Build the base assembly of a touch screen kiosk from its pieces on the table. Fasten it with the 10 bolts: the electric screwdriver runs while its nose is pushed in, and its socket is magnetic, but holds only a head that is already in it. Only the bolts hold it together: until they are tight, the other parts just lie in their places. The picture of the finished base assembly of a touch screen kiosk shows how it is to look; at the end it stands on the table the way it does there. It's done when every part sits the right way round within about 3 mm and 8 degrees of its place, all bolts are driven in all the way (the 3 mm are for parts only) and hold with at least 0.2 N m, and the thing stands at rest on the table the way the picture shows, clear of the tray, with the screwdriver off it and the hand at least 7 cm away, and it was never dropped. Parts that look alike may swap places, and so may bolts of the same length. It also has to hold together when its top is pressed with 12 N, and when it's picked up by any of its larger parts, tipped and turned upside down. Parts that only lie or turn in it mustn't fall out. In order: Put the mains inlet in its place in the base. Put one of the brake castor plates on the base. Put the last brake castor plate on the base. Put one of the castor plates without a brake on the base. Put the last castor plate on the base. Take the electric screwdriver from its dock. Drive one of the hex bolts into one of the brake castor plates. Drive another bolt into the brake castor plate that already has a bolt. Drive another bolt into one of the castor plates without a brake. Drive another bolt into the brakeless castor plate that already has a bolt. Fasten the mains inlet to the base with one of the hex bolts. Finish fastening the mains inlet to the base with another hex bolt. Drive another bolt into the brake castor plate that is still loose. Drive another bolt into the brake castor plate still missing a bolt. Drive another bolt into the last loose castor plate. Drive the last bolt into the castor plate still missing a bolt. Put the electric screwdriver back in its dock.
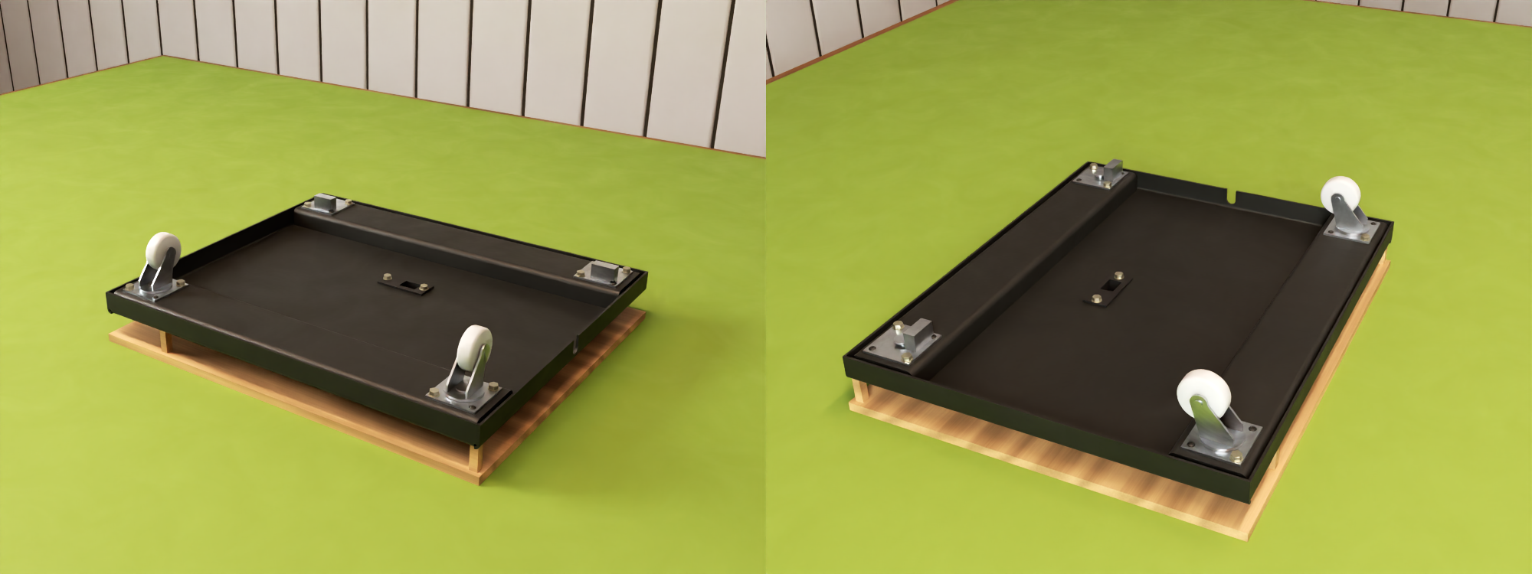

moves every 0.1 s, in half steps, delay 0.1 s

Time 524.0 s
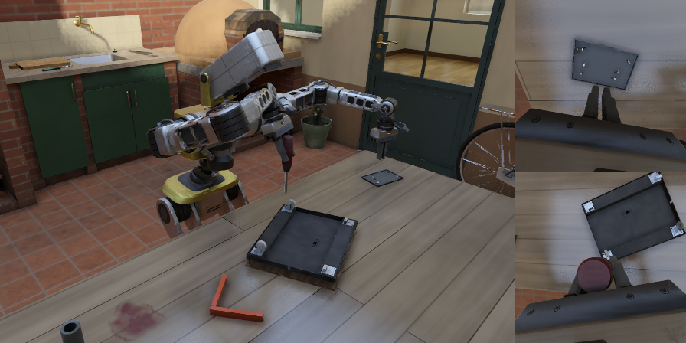C525 R528631553537590477446500416035e484582498 L630666634500600499414500448008e567607668

L511510498500436500500
L512512497500428500500
L512512497502426499500
L512512497502426499500
L512512497500426500500
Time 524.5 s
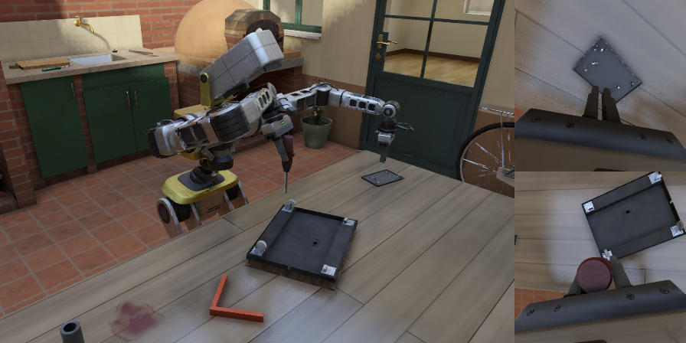C525 R528631553537590477446500416035e484582498 L633669633500600500458500409008e569609666

L513512499500426500500
L513512499500426500500
L512514497500428500500
L514514496500428500500
L514514496500426500500
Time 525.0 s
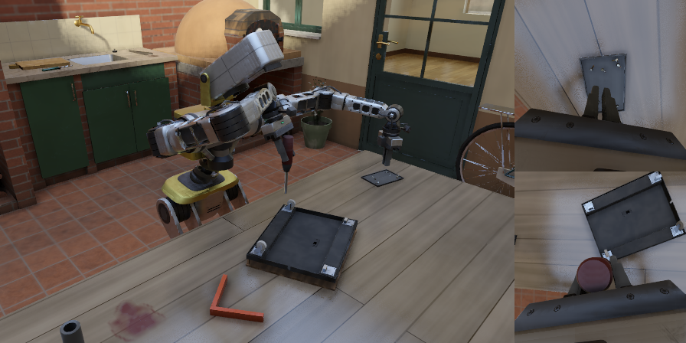C525 R528631553537590477446500416035e484582498 L636672633500600500519500402008e571612663

L512512497502426499500
L512512497502426499500
L511512495500426500500
L511512498500428500500
L511512498500436500500
